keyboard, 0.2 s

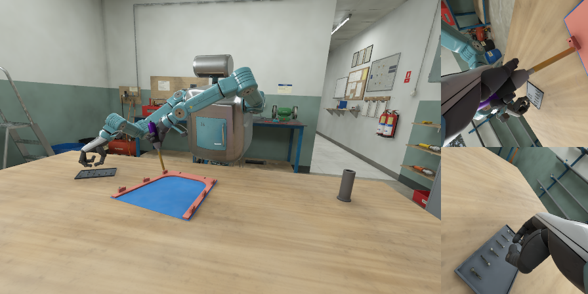R -546 321 834, 3 100 -8, -86 -2 -51, 0, tips 18 37 106, 18 57 108, 6 43 74. L -326 207 849, -70 53 -47, 36 -31 -88, 0, tips 66 -96 79, 21 -30 75, 5 -27 62. Base. Camera 353, 1 24 97, 100 -4 0

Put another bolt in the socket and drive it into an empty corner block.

L> d1 r6
